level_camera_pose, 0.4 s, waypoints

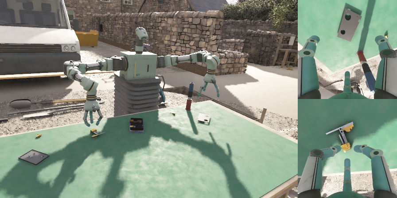R -305 585 1077, 3 100 -9, -99 4 10, 39, tips 0 -28 147, 24 14 146, -24 14 146. L 475 450 1410, 0 100 1, -86 0 -50, 142, tips 0 82 147, 71 -41 147, -71 -41 147. Base. Camera 650, 2 35 94, 100 -7 0
R424646519503600491401504510039t500500500i500500500m500500500 L619612603500600501414500450142t500500500i500500500m500500500 B500500500

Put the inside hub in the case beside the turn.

R425657520504600492401505511040m500500501
